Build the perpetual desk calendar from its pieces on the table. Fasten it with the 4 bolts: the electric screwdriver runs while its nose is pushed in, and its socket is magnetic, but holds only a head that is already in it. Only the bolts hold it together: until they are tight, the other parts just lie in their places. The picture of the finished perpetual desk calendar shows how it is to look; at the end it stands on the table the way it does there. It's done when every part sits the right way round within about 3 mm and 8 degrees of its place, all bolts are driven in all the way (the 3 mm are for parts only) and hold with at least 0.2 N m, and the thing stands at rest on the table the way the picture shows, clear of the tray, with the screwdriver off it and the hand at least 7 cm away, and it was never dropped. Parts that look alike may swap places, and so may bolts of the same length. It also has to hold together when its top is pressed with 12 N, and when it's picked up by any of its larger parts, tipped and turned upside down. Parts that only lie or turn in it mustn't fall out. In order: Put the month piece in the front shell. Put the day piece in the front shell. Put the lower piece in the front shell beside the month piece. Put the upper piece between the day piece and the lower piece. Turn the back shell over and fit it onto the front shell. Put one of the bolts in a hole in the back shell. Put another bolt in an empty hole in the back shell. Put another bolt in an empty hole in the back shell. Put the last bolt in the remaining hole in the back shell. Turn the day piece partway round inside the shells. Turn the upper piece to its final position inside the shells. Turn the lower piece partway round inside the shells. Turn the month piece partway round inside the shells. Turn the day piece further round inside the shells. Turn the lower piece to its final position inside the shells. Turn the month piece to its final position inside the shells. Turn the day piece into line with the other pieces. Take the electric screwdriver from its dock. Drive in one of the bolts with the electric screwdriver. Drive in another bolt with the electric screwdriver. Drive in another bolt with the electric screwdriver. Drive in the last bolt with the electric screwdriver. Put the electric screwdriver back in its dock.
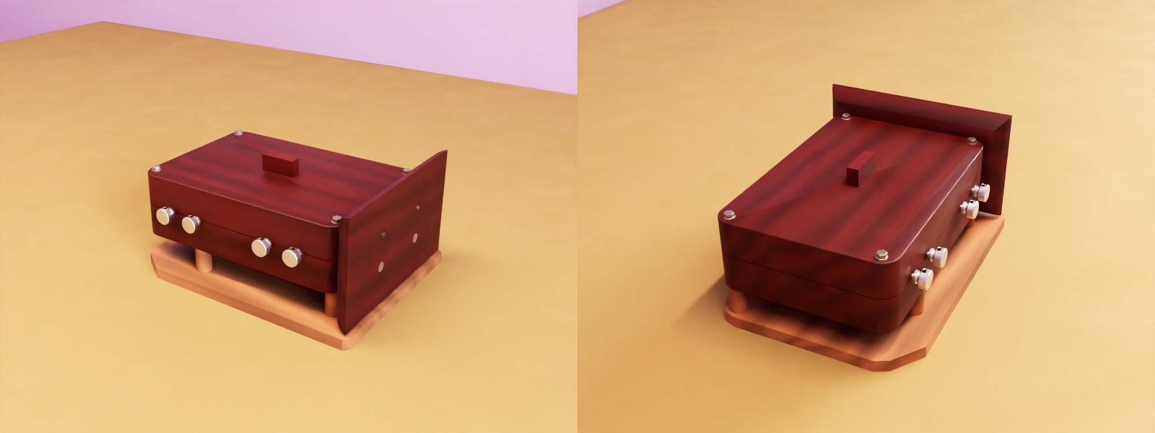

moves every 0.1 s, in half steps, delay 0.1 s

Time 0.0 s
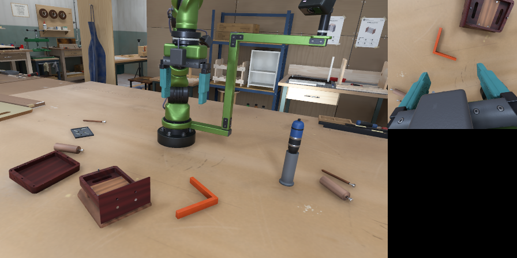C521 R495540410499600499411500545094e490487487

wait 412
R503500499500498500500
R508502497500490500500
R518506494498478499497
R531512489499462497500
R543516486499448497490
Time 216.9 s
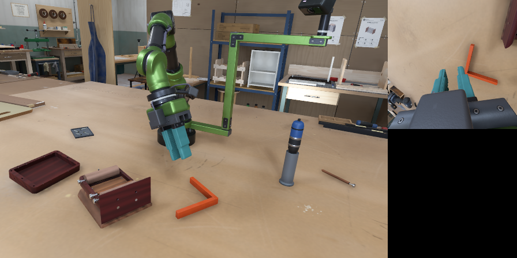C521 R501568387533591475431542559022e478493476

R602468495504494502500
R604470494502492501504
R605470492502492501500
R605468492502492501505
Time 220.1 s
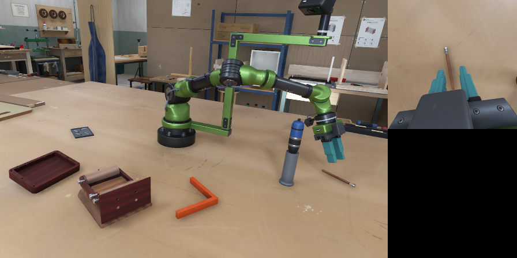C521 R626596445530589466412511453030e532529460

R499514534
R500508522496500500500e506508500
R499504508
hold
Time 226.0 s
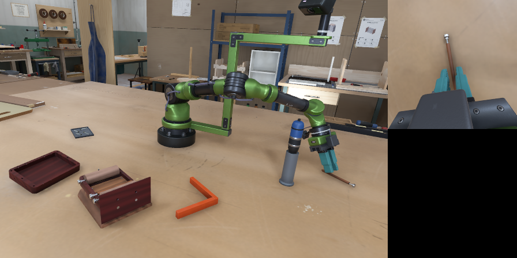C521 R629610449529587461412509453017e537538460

R502510494
R502504496
hold
R500502500500500500483
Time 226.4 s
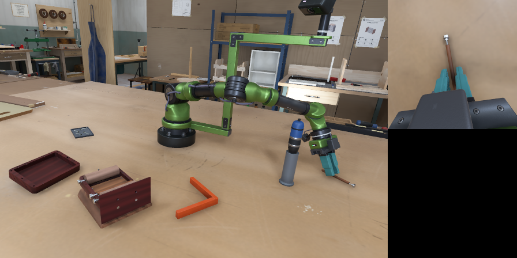C521 R629611448529587461412509453017e537541459

hold
hold
hold
hold
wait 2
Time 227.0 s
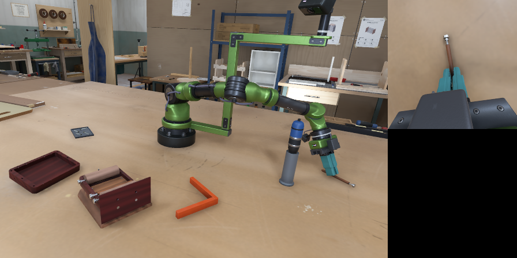C521 R629612448529587461412509453007e537541459

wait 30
R500498500
R500494500
R501484498
R500464489503504497500
R499444478506510496500e485482494
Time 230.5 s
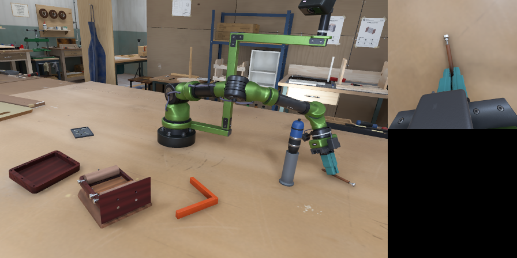C521 R629610448529587461412509453007e537540459

R497428460511518494500
R498422443517526492500
R496422427519532491500
R490430420520534489500
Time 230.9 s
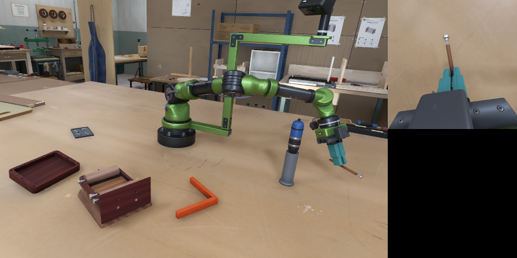C521 R629596439529589465407516466007e534536459

R478440414517530490500
R464448411516524494500e485500489
R446454416513514495500
R431462421510508498500
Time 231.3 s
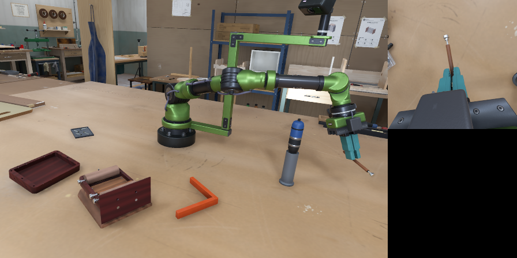C521 R624582421527592471404526490007e533535458

R429464427507504499500
R429468431507500499500
R427468432507500499500
R424468433507500499500
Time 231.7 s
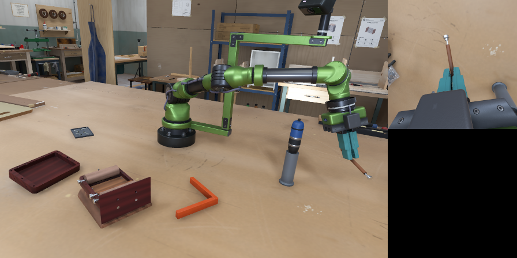C521 R609574405528593476404528496007e523532453

R426468434506500500500e479502489
R428468435504500500500
R424478438506502502500
R421490445503506503500
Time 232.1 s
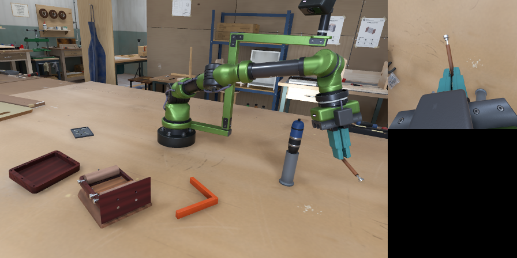C521 R592567390529594481404529497007e518531450

R424510468500512506500
R427524487498516510500
R432538506495520513500
R434552522492522514500e408484487
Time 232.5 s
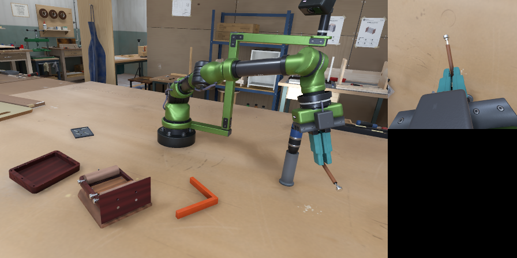C521 R576568382523595479403525505007e508529447

R435562536489524515500
R437568541487526516500
R436572543487528516500e445490503
R436572543486528513500
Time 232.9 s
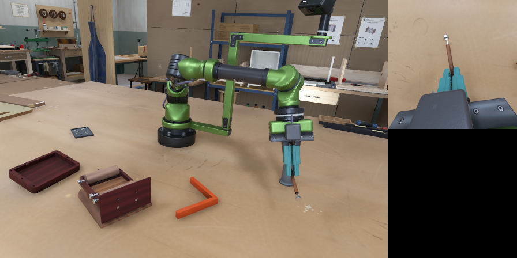C521 R562581388508594468403515521007e489525446

R439574542484526513500
R442578539484524513500
R450578535487522510500e489512495
R466572525491516507500
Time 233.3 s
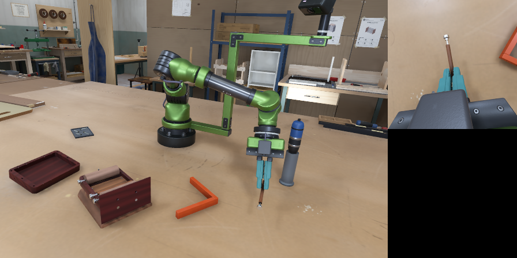C521 R549597397492590457408510537007e482524447

R480558516494510504500
R492536508
R497518503
hold
